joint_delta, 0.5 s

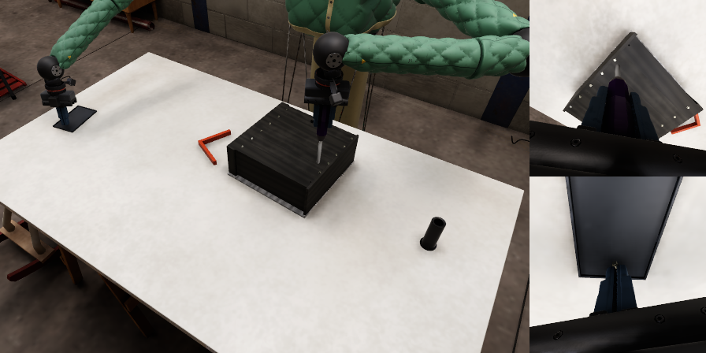R joints 67 57 -88 56 -82 56 145, 885 -703 786, 21 12 -97, -49 87 0, 2. L joints 80 58 -79 115 86 -94 -98, 700 290 1075, 0 0 -100, 43 -90 0, 27. Torso joints 755. Base. Camera 1524 629 1758, -59 -38 -71, -54 84 0

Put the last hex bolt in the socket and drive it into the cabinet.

R511554498649510486341499 L525409504514519471605490 T499 B500500500
